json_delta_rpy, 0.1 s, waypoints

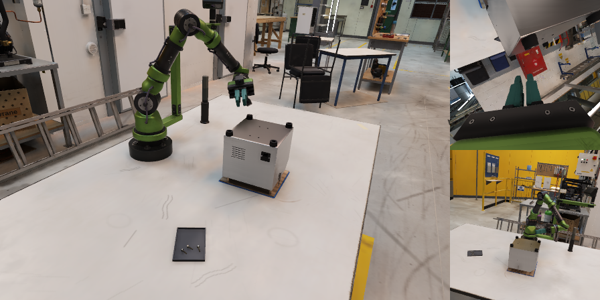R 333 107 247, 43 -87 -23, 90 38 22, 12. Camera 752 -830 563, -40 80 -45, 88 47 5

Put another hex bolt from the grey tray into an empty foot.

{"arm": {"position": {"x": -5.8, "y": -142.3, "z": -22.3}, "rotation": {"roll": 30.9, "pitch": -8.8, "yaw": -17.7}}}
